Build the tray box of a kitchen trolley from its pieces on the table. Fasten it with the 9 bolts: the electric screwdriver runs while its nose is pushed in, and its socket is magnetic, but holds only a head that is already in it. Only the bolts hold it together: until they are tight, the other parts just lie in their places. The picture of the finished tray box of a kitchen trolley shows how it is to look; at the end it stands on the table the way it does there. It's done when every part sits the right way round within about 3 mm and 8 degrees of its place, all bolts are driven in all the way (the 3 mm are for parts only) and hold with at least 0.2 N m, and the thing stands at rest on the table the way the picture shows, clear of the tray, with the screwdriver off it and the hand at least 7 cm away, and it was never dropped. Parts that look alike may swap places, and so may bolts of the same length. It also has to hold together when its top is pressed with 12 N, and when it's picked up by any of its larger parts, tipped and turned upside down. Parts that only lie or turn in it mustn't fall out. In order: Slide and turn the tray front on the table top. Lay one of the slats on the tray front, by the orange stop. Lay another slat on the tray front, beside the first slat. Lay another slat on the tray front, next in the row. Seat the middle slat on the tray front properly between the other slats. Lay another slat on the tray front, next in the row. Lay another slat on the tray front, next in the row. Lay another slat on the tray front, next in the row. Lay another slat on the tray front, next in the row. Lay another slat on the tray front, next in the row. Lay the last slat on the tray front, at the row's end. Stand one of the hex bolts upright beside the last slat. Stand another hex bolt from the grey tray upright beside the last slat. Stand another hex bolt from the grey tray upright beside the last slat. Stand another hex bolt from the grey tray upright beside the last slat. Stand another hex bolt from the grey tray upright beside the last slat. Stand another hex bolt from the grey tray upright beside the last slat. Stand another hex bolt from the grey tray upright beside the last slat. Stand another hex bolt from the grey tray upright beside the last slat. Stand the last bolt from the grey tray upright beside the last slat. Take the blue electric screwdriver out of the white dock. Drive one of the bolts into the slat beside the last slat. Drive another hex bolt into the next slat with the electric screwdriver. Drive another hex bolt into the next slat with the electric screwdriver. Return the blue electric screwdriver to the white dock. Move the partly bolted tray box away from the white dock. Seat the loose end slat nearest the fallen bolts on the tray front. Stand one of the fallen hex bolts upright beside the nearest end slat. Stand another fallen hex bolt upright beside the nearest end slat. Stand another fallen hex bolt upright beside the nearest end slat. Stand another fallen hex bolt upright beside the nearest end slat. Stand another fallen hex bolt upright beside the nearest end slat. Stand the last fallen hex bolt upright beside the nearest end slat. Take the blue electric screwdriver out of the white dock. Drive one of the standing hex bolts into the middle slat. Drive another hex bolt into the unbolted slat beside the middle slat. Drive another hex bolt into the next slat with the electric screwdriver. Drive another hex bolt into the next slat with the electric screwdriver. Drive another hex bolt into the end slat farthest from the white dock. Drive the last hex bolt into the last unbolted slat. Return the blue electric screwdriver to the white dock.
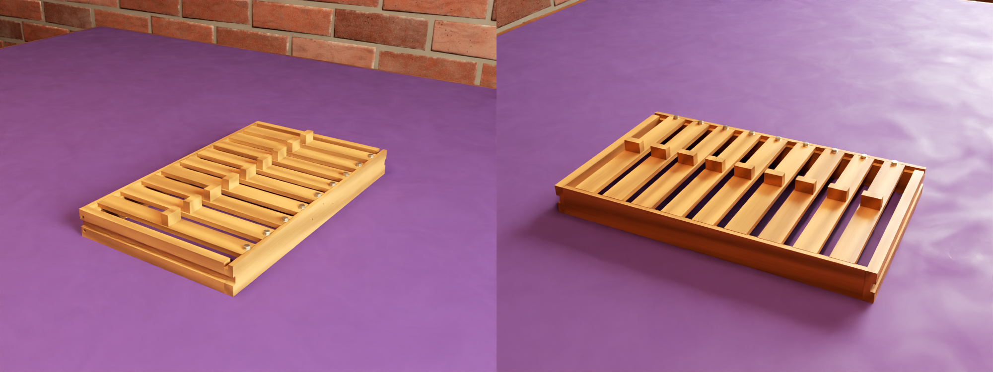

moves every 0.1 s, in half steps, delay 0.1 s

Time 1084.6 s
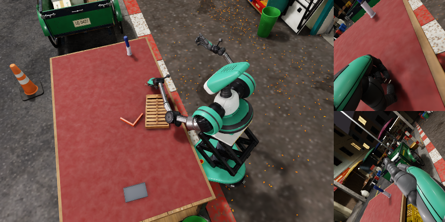C555 R557824641401496486486497599000t564596580i523580605m505584611r487578605l468568591e659874574 L469896585498600503558504418005t518468606i518438608m506457574r490460566l479461560e508862483

hold
hold
Lt499496500i500504500
L499500498t500495500i501505500
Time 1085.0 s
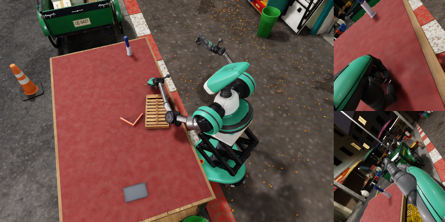C555 R557824641401496486486497599000t564596580i523580605m505584611r487578605l468568591e659874574 L469896585498600503558504418005t518468606i518438608m506457574r490460566l479461560e508862483

Lt500496500i501505500
Lt500498500i500505500
L500500500i500504500
Lt500499500i501505500
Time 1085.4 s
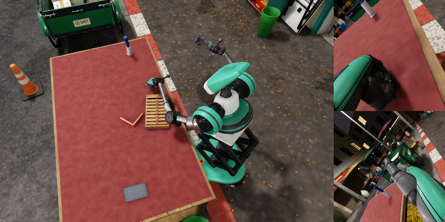C555 R557824641401496486486497599000t564596580i523580605m505584611r487578605l468568591e659874574 L469896584498600503558503418000t518463606i519445608m506457574r490460566l479461560e508862483

Lt500498500
L500500500t500496500i500502500
L500502500t500496500
L500504500t500500499i500502499
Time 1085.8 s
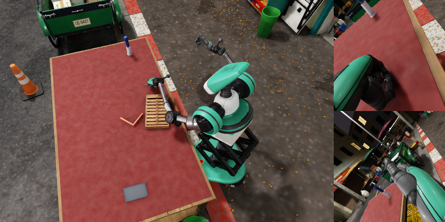C555 R557824641401496486486497599000t564596580i523580605m505584611r487578605l468568591e659874574 L469896584498600503558504418000t517461607i519448608m506457574r490460566l479461560e508862483

Lm500500498r500500499l500500499
Lr500500498l500499498
Lm500500498
Lr500500498
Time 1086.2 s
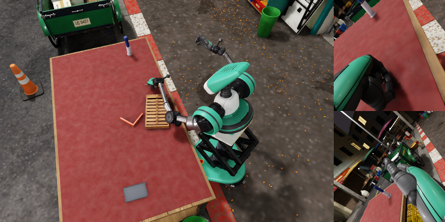C555 R557824641401496486486497599000t564596580i523580605m505584611r487578605l468568591e659874574 L468897585498600503558504418000t518462606i519449608m507457573r490460565l478461558e508862483

Lm500500499
Ll501500499
hold
Lt500499500
L502504499
hold
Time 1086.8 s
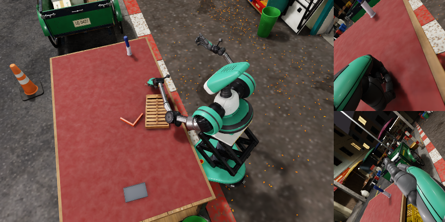C555 R557824641401496486486497599000t564596580i523580605m505584611r487578605l468568591e659874574 L468897585498600503558504418000t518462606i519449608m507457572r490460563l479460557e508862483

hold
hold
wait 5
Le535526517
L502502499
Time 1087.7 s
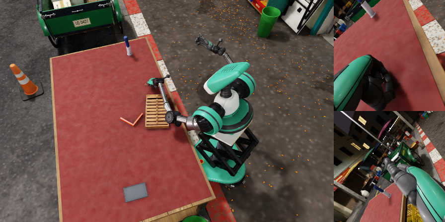C555 R557824641401496486486497599000t564596580i523580605m505584611r487578605l468568591e659874574 L468897585498600504558504418000t517462606i519449608m507457572r490460563l479460557e511864484

L502500499
L499498498
L499494498
L499490498
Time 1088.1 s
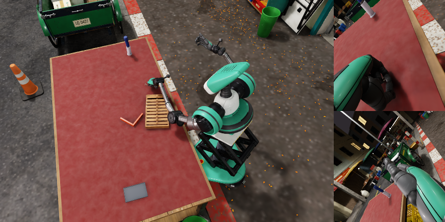C555 R557824641401496486486497599000t564596580i523580605m505584611r487578605l468568591e659874574 L469896585499600503558503418000t517462606i519449608m507457572r490460563l479460557e513865485

L500486500
L500480500
L500470500
L500456500e481478499
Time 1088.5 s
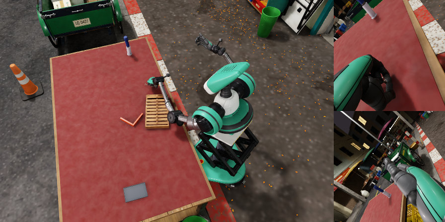C555 R557824641401496486486497599000t564596580i523580605m505584611r487578605l468568591e659874574 L469893584498600503558504418000t517462606i519449608m507457572r490460563l479460557e512864485

L500440500
L499432498
L499428498
L500436500
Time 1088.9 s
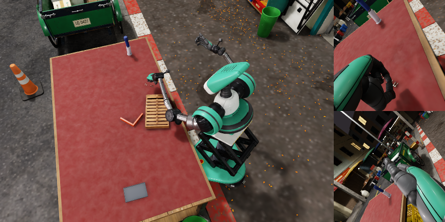C555 R557824641401496486486497599000t564596580i523580605m505584611r487578605l468568591e659874574 L468880584498600503558504418000t517462606i519449608m507457572r490460563l479460557e509859486

L500456500
L500476500
L500490500
hold
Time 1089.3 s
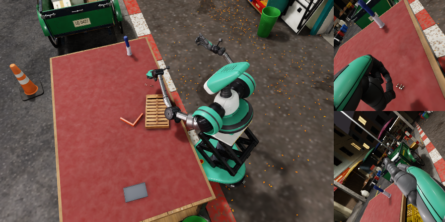C555 R557824641401496486486497599000t564596580i523580605m505584611r487578605l468568591e659874574 L468872584498600503558504418000t517462606i519449608m507457572r490460563l479460557e507855488

hold
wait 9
L499500494500502500500
L496500489499506498500
L491502477499514498500e482500476
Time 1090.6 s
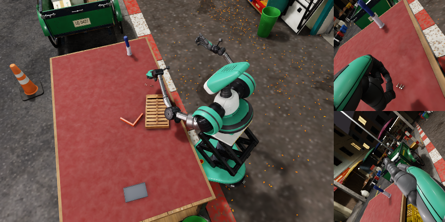C555 R557824641401496486486497599000t564596580i523580605m505584611r487578605l468568591e659874574 L468872584499600503557503418000t517462606i519449608m507457572r490460563l479460557e507855487

L489504465499520498500
L485508453498526497500
L482510446497532495500
L481510439494536494500
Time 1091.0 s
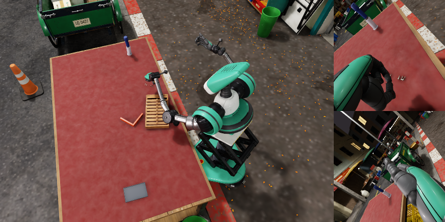C555 R557824641401496486486497599000t564596580i523580605m505584611r487578605l468568591e659874574 L466873576501600502542501409000t517462606i519449608m507457572r490460563l479460557e504857481

L480508438495536496500
L479512440495534496500
L481514444494534497500
L484516452494532497500
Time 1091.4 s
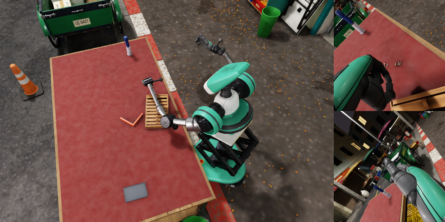C555 R557824641401496486486497599000t564596580i523580605m505584611r487578605l468568591e659874574 L461876562503600498517497402000t517462606i519449608m507457572r490460563l479460557e500858472

L487520461495526496500
L492524474498516497500
L495526484
L498524492
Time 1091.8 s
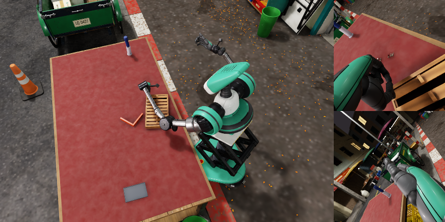C555 R557824641401496486486497599000t564596580i523580605m505584611r487578605l468568591e659874574 L459881555504600495501495400000t517462606i519449608m507457572r490460563l479460557e498858469

L499516498
hold
L501502502
hold
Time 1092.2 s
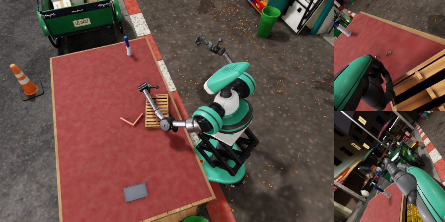C555 R557824641401496486486497599000t564596580i523580605m505584611r487578605l468568591e659874574 L459884555505600494501494400000t517462606i519449608m507457572r490460563l479460557e499860468

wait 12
L501502497
L501506497499500503500
L498512497
L496514498
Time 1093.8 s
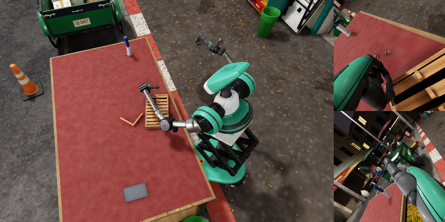C555 R557824641401496486486497599000t564596580i523580605m505584611r487578605l468568591e659874574 L459885554504600494501494400000t517462606i519449608m507457572r490460563l479460557e499860467

L496514498
L499510498
hold
hold
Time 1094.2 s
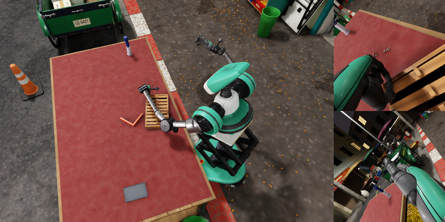C555 R557824641401496486486497599000t564596580i523580605m505584611r487578605l468568591e659874574 L458888554504600494501494400000t517462606i519449608m507457572r490460563l479460557e499861467

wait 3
L500500500
L500502500
L500502500
L500502500
hold
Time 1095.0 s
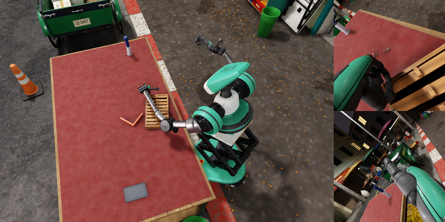C555 R557824641401496486486497599000t564596580i523580605m505584611r487578605l468568591e659874574 L458888554503600494501494400000t517462606i519449608m507457572r490460563l479460557e499861467

L502502499
hold
L499502498
L500502500
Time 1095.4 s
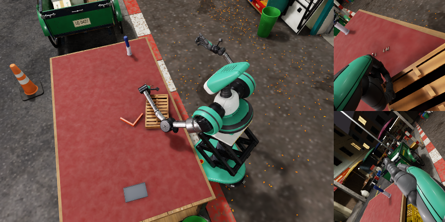C555 R557824641401496486486497599000t564596580i523580605m505584611r487578605l468568591e659874574 L458888554503600494501494400000t517462606i519449608m507457572r490460563l479460557e500861467

hold
L502502499
L500502500
L500500500
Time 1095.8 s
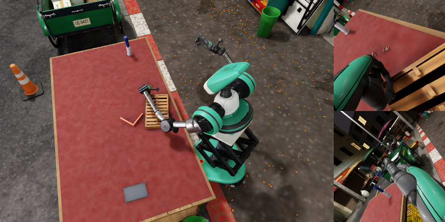C555 R557824641401496486486497599000t564596580i523580605m505584611r487578605l468568591e659874574 L458889554503600494501494400000t517462606i519449608m507457572r490460563l479460557e500862466

hold
hold
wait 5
Lt500499500i500501500
Lt500501500i500499500
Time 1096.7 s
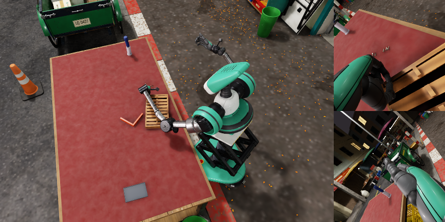C555 R557824641401496486486497599000t564596580i523580605m505584611r487578605l468568591e659874574 L458889554503600494501494400000t517462606i519449608m507457572r490460563l479460557e500861467

Lt500502500i500498500
Lt500503500i500497500
hold
L500498500t500499500i499498501
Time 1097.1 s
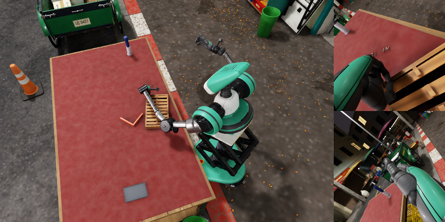C555 R557824641401496486486497599000t564596580i523580605m505584611r487578605l468568591e659874574 L458889554503600494501494400000t517464606i519448607m507457572r490460563l479460557e500861467

Li499498501
hold
hold
hold
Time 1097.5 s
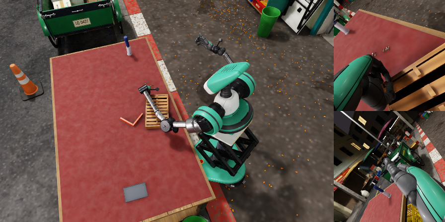C555 R557824641401496486486497599000t564596580i523580605m505584611r487578605l468568591e659874574 L458889554503600494501494400000t517463606i519446608m507457572r490460563l479460557e500861467

hold
hold
hold
hold
L500496500
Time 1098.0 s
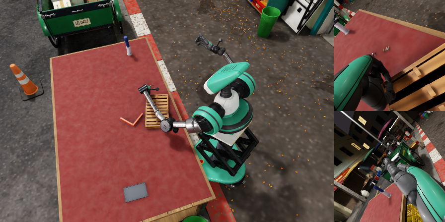C555 R557824641401496486486497599000t564596580i523580605m505584611r487578605l468568591e659874574 L458889554503600494501494400000t517463606i519446608m507457572r490460563l479460557e500861467

L499490498t500503500i499496500
L497484499i499494499m500500501r500500502l500500501
L493470500i500496499m500500502l500500502
L484446500i500498500r500500502l500501502
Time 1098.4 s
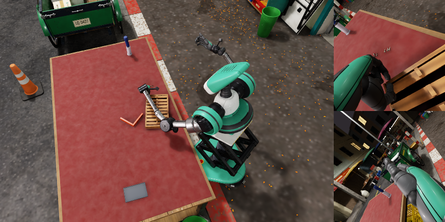C555 R557824641401496486486497599000t564596580i523580605m505584611r487578605l468568591e659874574 L458886554504600494501494400001t517465606i518441608m507457572r490460564l479460557e499861467

L478436499
L479444500m500500501r500500501
L487462501
L494480501
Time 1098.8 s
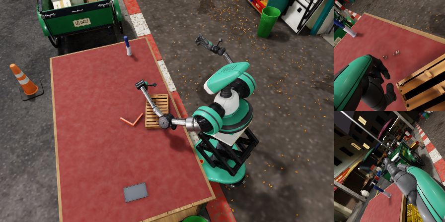C555 R557824641401496486486497599000t564596580i523580605m505584611r487578605l468568591e659874574 L454875554503600494501494400002t517466606i518440608m507457574r490460566l479461559e497854470

hold
hold
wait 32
L501500502500498500500
L502502508500494500500
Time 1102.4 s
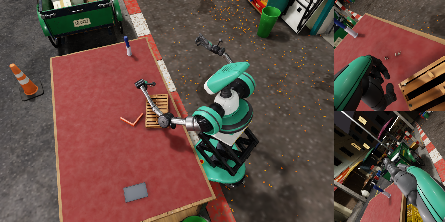C555 R557824641401496486486497599000t564596580i523580605m505584611r487578605l468568591e659874574 L453873554503600494501494400002t517466606i518440608m507457574r490460566l479461559e496853471

L507506519503486501500
L508510530504478502500
L511512540504472502500
L514514548505468501500
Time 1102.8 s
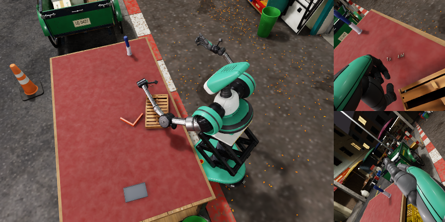C555 R557824641401496486486497599000t564596580i523580605m505584611r487578605l468568591e659874574 L454875559503600496514496401002t517466606i518440608m507457574r490460566l479461559e497854472

L516516548506466503500
L516516548505466504500
L515516549503466505500
L516518551503466505500
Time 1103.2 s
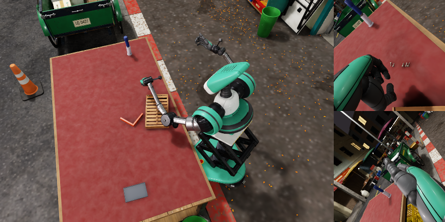C555 R557824641401496486486497599000t564596580i523580605m505584611r487578605l468568591e659874574 L458879570502600500538499408002t517466606i518440608m507457574r490460566l479461559e501857476

L515516547505468504500
L514512540505472504500
L510510529502480503500
L505506520502486503500
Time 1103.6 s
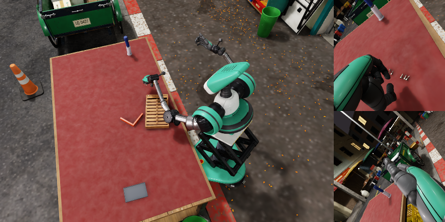C555 R557824641401496486486497599000t564596580i523580605m505584611r487578605l468568591e659874574 L460882580499600503558503418002t517466606i518440608m507457574r490460566l479461559e505858482

L502502511
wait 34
Lt500502500i499498500
L503502501500502500500
L504508502500508500500i500499500
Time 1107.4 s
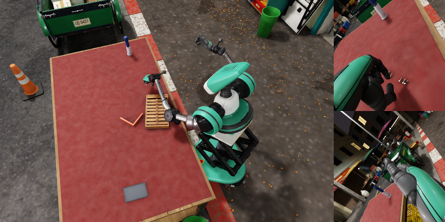C555 R557824641401496486486497599000t564596580i523580605m505584611r487578605l468568591e659874574 L461883582498600503561504421003t517466606i518440608m507457574r490460566l479461559e506858484

L507516508500516500500
L508522509500524500500
L511526512500528500500
L511528512500530500500
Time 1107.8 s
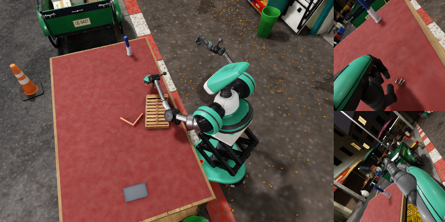C555 R557824641401496486486497599000t564596580i523580605m505584611r487578605l468568591e659874574 L462886583498600503552504415005t517468606i518438608m507457574r490460566l479461559e507858485

L511528512500530500500
L509526508500528500500
L506520506502516499500
L502516503502506499500
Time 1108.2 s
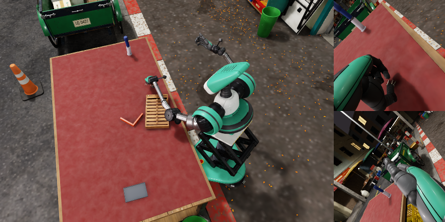C555 R557824641401496486486497599000t564596580i523580605m505584611r487578605l468568591e659874574 L464892585499600503532503405005t517468606i518438608m507457574r490460566l479461559e507858486

L503512501
L502508499
hold
hold
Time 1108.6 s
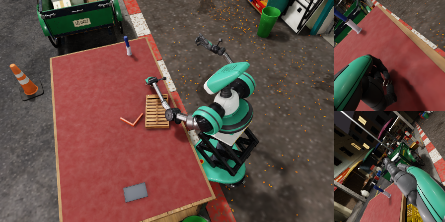C555 R557824641401496486486497599000t564596580i523580605m505584611r487578605l468568591e659874574 L465895586499600504529504404005t517468606i518438608m507457574r490460566l479461559e508858486

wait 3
L500500500
L500502500
L500502500
L500504500
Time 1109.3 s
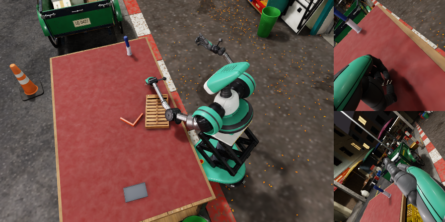C555 R557824641401496486486497599000t564596580i523580605m505584611r487578605l468568591e659874574 L465896586499600504529504404005t517468606i518438608m507457574r490460566l479461559e508858486

hold
L502502499
L502502499
L499502498
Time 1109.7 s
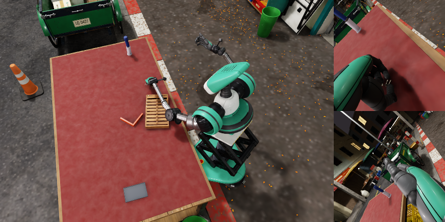C555 R557824641401496486486497599000t564596580i523580605m505584611r487578605l468568591e659874574 L465896586499600504529504404005t517468606i518438608m507457574r490460566l479461559e508858486

L499502498
L500502500
L500504500
L500498500
Lt500500501
hold
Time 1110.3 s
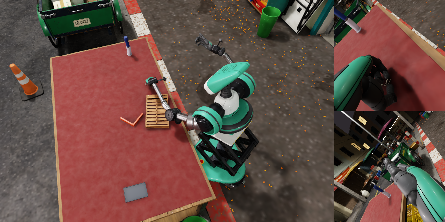C555 R557824641401496486486497599000t564596580i523580605m505584611r487578605l468568591e659874574 L465897586499600504529504404005t517468606i518439608m507457574r490460566l479461559e508858486

hold
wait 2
Lt500497500i500503500
Lt500495500i500505500
Li500505500
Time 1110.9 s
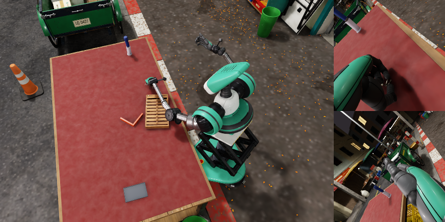C555 R557824641401496486486497599000t564596580i523580605m505584611r487578605l468568591e659874574 L465896586499600504529504404003t517466607i518440608m507457574r490460566l479461559e508858486

Li501505500
L502500499i501505500
Lt500499500i501505500
L499502498t500498500
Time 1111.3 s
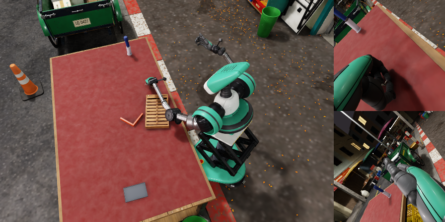C555 R557824641401496486486497599000t564596580i523580605m505584611r487578605l468568591e659874574 L465896586499600504529504404000t517462607i519447608m507457574r490460566l479461559e508858486

L499504498t500496500
Lt500500499i500501499
Lt500500499i500502499m500500499r500500499
Lm500500498r500500498l500499499
